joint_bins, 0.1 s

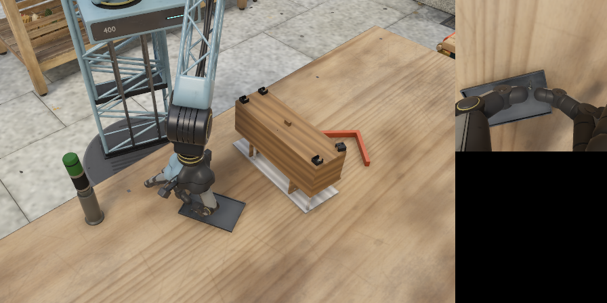R joints -25 56 -34 101 43 40 120, 724 -7 781, -4 -3 -100, -89 -46 5, 8, tips 0 -17 158, 30 124 157, 0 14 160, -30 123 158. Torso joints 505. Base. Camera 1377 -184 1638, -65 28 -71, 39 92 0

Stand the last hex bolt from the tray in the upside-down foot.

129 129 129 128 128 127 127 14 128 128 128 128 128 128 128 128 128 128 128 128 128 128 128 128
